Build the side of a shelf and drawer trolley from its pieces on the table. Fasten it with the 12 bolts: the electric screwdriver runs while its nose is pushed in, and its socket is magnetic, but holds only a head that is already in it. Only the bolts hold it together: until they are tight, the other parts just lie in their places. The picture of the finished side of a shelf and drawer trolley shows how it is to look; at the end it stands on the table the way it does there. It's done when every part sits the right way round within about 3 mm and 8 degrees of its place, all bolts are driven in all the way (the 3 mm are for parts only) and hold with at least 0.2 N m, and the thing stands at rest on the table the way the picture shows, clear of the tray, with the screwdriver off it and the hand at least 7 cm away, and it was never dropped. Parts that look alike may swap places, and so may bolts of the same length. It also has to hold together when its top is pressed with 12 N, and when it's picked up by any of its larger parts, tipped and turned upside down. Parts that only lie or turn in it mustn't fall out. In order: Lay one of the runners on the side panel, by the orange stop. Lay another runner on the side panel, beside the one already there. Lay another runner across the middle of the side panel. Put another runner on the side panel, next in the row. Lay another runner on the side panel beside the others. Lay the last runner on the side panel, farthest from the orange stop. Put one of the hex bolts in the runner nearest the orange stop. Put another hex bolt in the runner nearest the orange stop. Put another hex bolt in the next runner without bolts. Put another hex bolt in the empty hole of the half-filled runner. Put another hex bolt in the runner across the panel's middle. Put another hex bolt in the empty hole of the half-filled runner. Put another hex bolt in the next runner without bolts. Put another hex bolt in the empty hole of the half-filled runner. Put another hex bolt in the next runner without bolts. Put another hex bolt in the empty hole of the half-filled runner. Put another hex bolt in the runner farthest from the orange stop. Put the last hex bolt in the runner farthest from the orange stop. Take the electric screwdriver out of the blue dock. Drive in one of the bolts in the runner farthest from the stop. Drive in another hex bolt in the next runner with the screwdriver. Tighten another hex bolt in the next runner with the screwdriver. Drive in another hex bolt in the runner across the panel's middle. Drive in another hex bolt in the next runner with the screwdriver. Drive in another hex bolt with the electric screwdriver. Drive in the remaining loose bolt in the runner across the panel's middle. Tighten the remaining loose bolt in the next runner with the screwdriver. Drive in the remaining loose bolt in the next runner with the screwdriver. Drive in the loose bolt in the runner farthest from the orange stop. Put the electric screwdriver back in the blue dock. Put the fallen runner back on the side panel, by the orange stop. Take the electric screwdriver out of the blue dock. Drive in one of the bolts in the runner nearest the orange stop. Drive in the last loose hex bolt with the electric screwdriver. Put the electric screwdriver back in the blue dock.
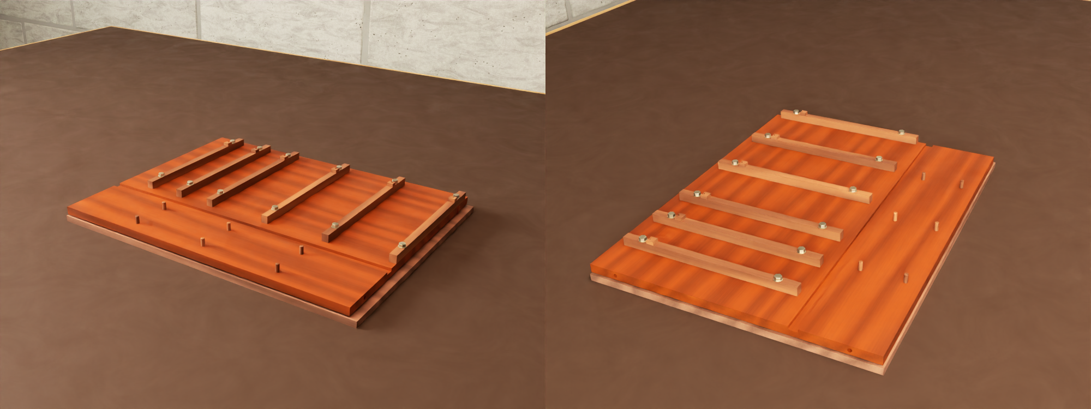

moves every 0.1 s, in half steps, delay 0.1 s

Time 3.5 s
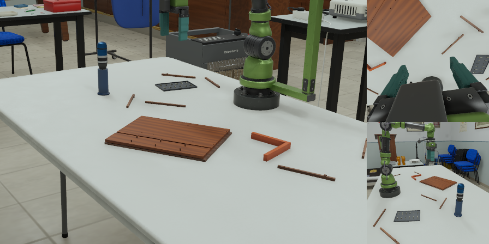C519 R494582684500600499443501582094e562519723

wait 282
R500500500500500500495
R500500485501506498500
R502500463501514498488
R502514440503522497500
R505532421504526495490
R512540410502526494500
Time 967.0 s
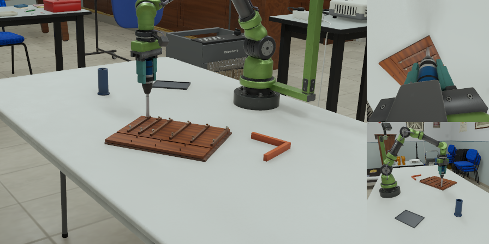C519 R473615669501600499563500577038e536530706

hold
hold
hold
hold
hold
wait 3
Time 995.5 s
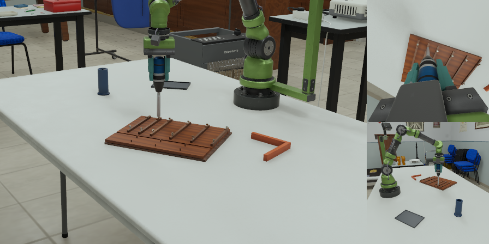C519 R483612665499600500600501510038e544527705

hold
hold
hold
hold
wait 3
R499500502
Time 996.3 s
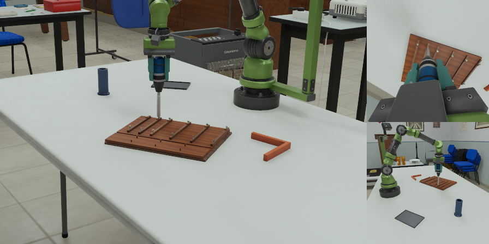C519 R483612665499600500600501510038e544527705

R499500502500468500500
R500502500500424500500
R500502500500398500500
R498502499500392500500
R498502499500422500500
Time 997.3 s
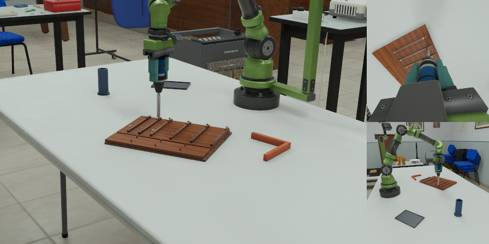C519 R482612665499600499561501579038e542527708

hold
hold
hold
hold
hold
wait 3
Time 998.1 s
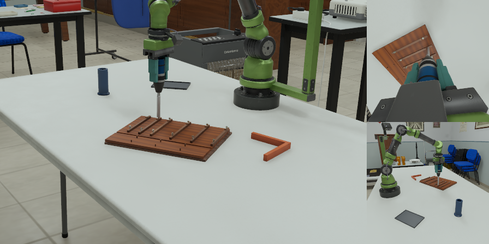C519 R482612665499600499561501579038e542527708

hold
hold
hold
hold
hold
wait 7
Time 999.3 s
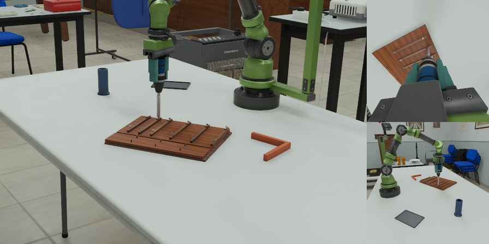C519 R482612665499600499561501579038e542527708

R500502500
R500506500
R500508500
R500510500
R500508500500498500500
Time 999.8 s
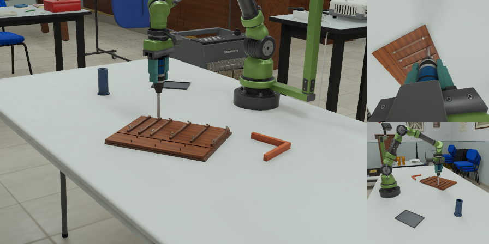C519 R482613665500600499561501579038e542527707

hold
hold
R500508500
hold
hold
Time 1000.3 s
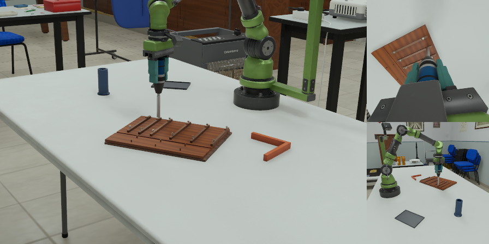C519 R482613665500600499560501580038e542527707

hold
hold
hold
R502508499
hold
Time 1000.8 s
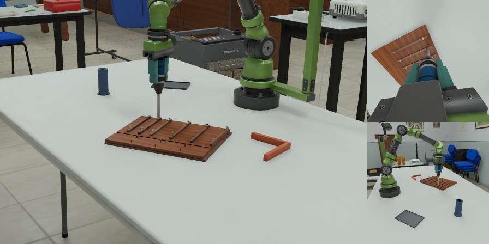C519 R482613665500600499560501580038e542527707

hold
R500506500
hold
R500502500
R500496500
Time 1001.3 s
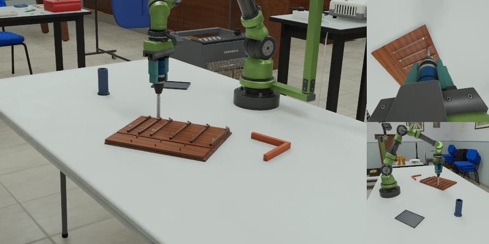C519 R482613665499600500560501580038e542527707

hold
hold
hold
hold
hold
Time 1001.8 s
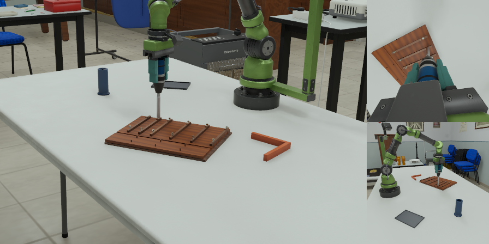C519 R482613665499600499560501580038e542527707

hold
hold
hold
hold
hold
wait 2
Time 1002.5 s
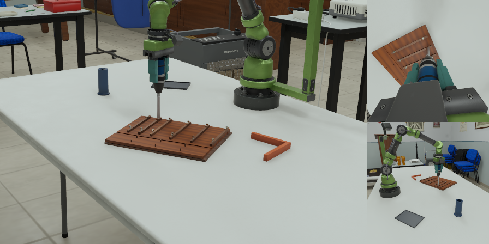C519 R482613665499600499560501580038e542527707

hold
hold
hold
hold
hold
hold
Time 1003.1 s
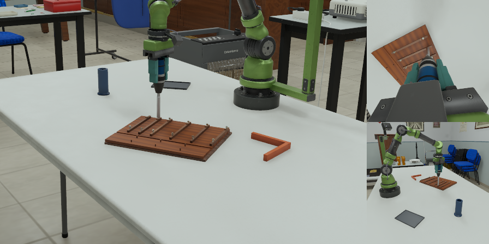C519 R482613665499600499560501580038e542527707

hold
hold
hold
hold
hold
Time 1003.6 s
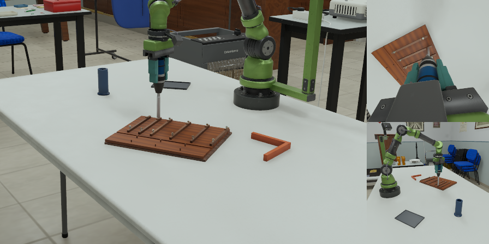C519 R482613665499600499560501580038e542527707

hold
hold
hold
hold
hold
hold
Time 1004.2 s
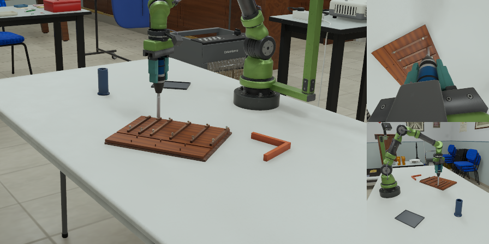C519 R482613665499600499560501580038e542527707

hold
hold
hold
hold
hold
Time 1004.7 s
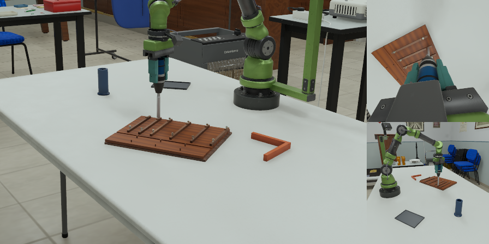C519 R482613665499600499560501580038e542527707

hold
hold
hold
hold
hold
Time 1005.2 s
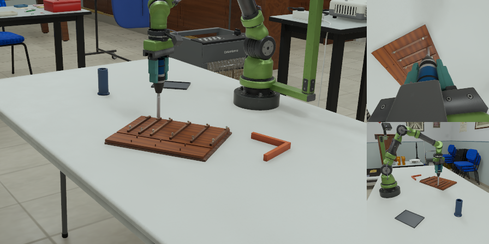C519 R482613665499600499560501580038e542527707

hold
hold
hold
hold
hold
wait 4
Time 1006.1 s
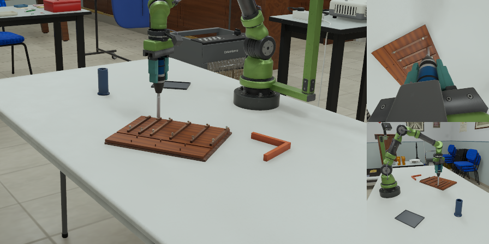C519 R482613665499600499560501580038e542527707

hold
hold
hold
hold
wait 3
R501504498
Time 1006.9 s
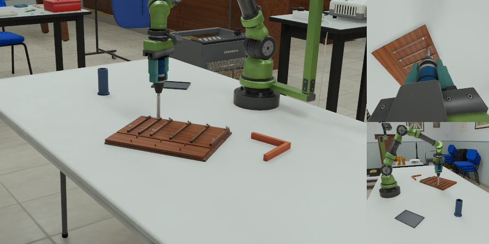C519 R482613665499600499560501580038e542527707

R499510498
R499512498
R500510500
hold
hold
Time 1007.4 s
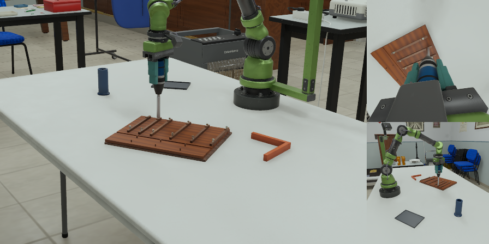C519 R482614665500600500560500580038e541527707

hold
hold
R501508498
hold
hold
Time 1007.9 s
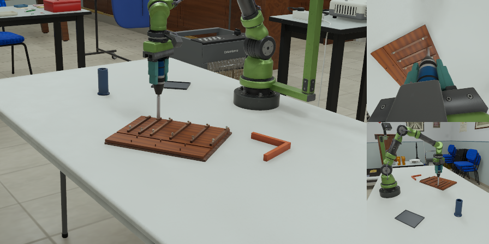C519 R482614665500600500560500580038e541527707

R500508500
R502508501
hold
hold
hold
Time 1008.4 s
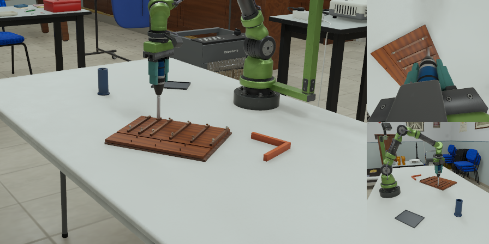C519 R482614665499600500560501580038e541527707

hold
hold
hold
hold
hold
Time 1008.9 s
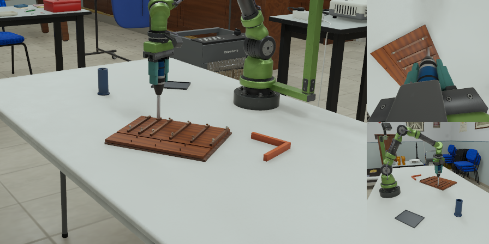C519 R482614665499600500560501580038e541527707

hold
hold
hold
hold
R500508500
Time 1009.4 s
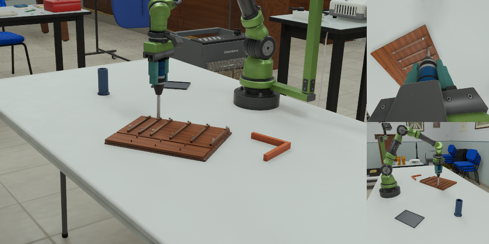C519 R482614665499600500560501580038e541527707

hold
hold
hold
hold
hold
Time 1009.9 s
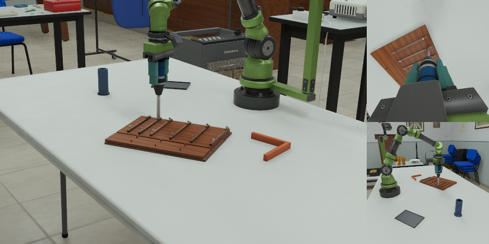C519 R482615665499600500560501580038e541527707

hold
hold
hold
hold
hold
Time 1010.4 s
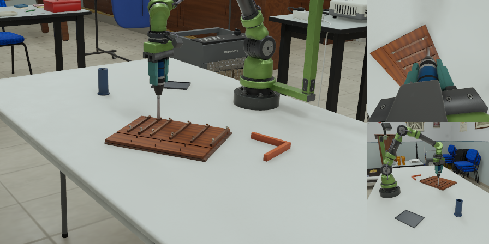C519 R482615665499600500560501580038e541527707

hold
hold
hold
hold
hold
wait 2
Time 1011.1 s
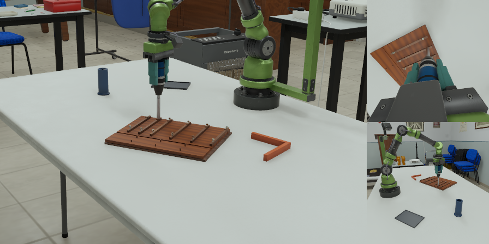C519 R482615665499600500560501580038e541527707

hold
hold
hold
hold
hold
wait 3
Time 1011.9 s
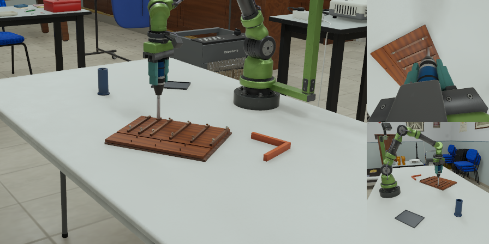C519 R482615665499600500560501580038e541527707

hold
hold
R500506500500498500500
R500504500500492500500
R500502500500490500500
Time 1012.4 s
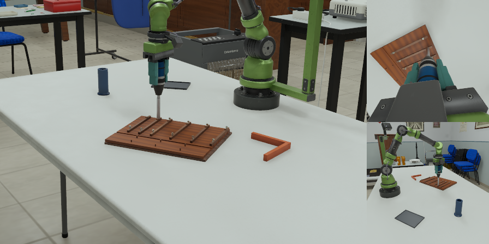C519 R482615665500600500559501581038e541527707

R500500500
R500498500
R500498500
R502498501
R502496501
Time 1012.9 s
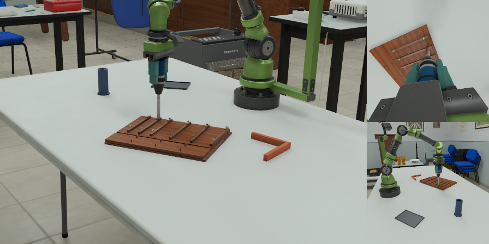C519 R482614665499600500556501583038e541527707

R500494500
R500492500
hold
hold
R500496500
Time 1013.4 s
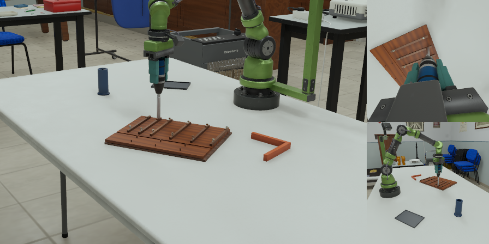C519 R482613665500600500556501583038e542527707

hold
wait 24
R500492500500504500500
R500482500500510500500
R507476496
R521478493500498500500
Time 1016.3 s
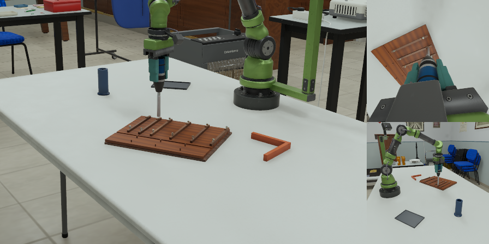C519 R482611665499600500559501580038e542527708

R529484491500494500500
R531492492500494500500
R522496496500496500500
R509498498501498498500
R500498500
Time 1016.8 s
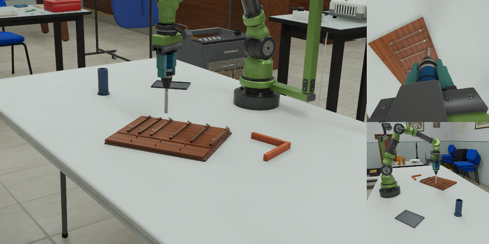C519 R489608663499600500557501582038e547524709

hold
hold
hold
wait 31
R503500497
R508504492
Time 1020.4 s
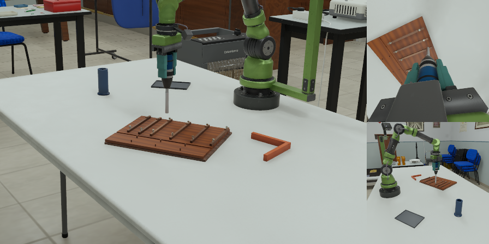C519 R489608663500600500557500582038e546525709

R511506491
R508508492
R505506495
R503504497
R502504499
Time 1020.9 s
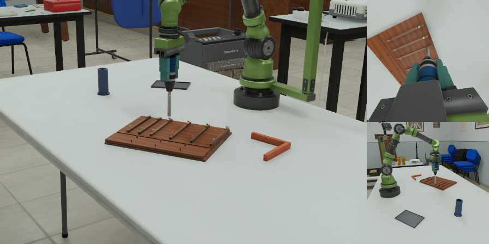C519 R491611661500600500557500582038e546525708

R500504500
R498502499
R498500499
R500500500
R500502500
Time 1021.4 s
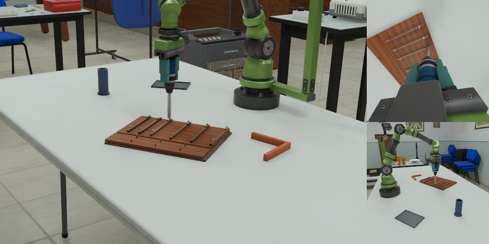C519 R491612661500600500557500582038e546525708

hold
hold
hold
R499500502500502500500
R499500502500532500500
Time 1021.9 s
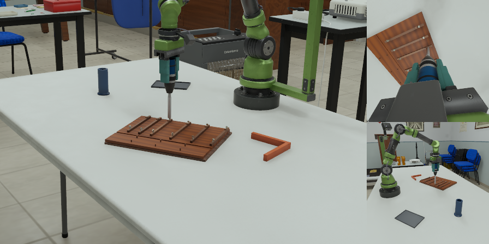C519 R491612661501600500557500582038e546525708

R499500502499576502500
R500500500499602502500
R500500500500606500500
R502500501502576501500
R500498500500532500500
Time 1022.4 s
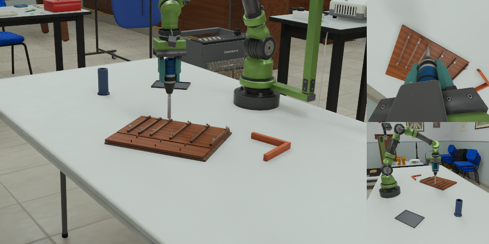C519 R491612661500600500598500522038e547525706

hold
R499498502500500500500
R500498500
hold
hold
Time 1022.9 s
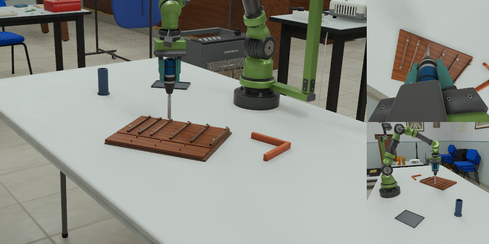C519 R491612661500600500599500515038e548525706

hold
hold
hold
hold
hold
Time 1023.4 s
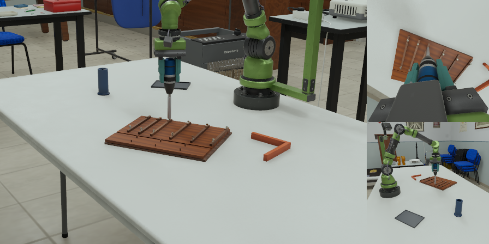C519 R491612661500600500599500515038e548525706

hold
hold
hold
hold
hold
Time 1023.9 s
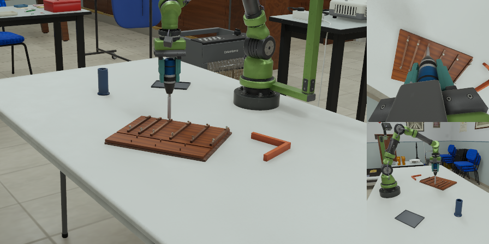C519 R491612661500600500599500515038e548525706

hold
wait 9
R502500501
R502504501
R502506501
R501510502
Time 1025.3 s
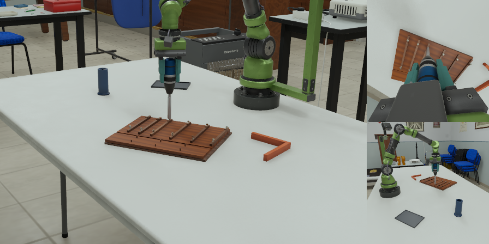C519 R491612661500600500599500515038e548525706

hold
hold
R502508501
R502508501
hold
